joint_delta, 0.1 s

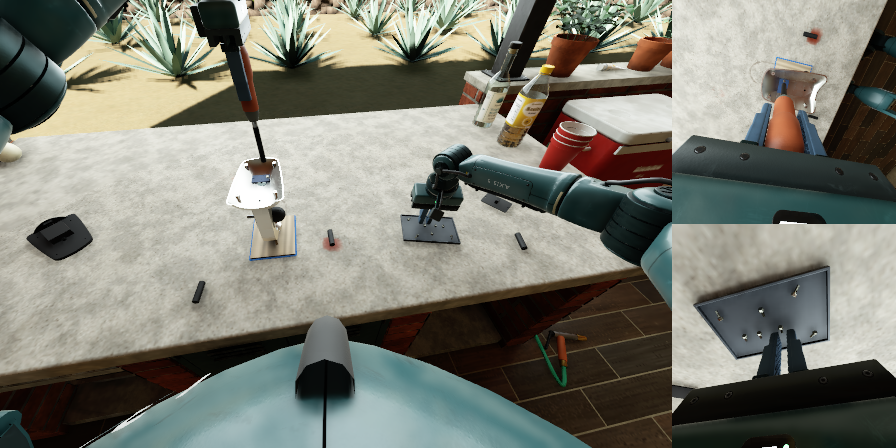R joints 74 36 -90 68 -105 69 -138, 593 -264 22, 17 -3 -99, 13 99 0, 10. L joints 107 12 -82 42 -87 110 -53, 594 143 363, 1 -1 -100, -100 -9 -1, 34. Torso joints 358. Base. Camera 109 -2 526, 68 -2 -73, -3 -100 0

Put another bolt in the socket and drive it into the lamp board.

R497500499497499496498501 L501500500500500501500466
